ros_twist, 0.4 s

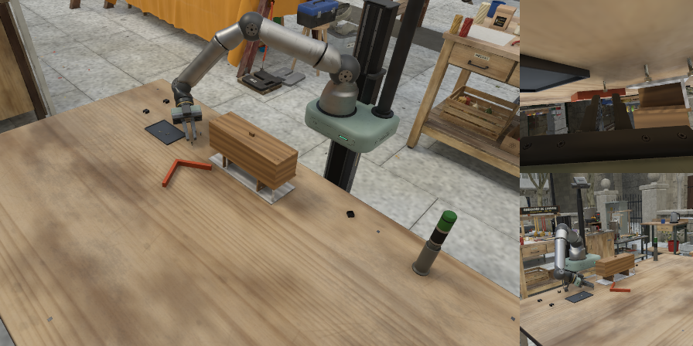R 567 -276 794, 42 78 -47, -87 49 4, 16. Base. Camera 1252 696 1620, -57 -51 -65, -70 71 6

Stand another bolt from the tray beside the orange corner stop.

twist: {linear: {x: 0.001, y: -0.001, z: 0.029}, angular: {x: 0.00, y: 0.00, z: 0.00}}
gripper: {position: 0.016}
cmd_vel: {linear: {x: 0.000, y: 0.000}, angular: {z: 0.000}}
